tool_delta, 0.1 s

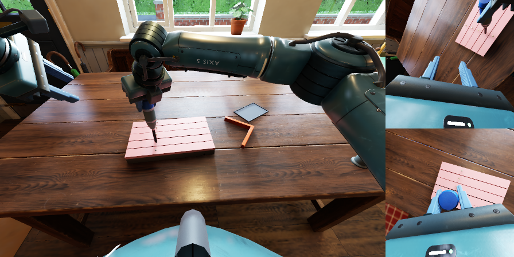R -141 256 393, -30 87 40, 79 0 61, 34. L -298 173 339, 11 76 63, 38 56 -74, 48. Base. Head 0 42. Camera 451, 0 67 74, 100 0 0

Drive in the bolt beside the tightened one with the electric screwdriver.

R498500504500500500486 L500500501 E500501
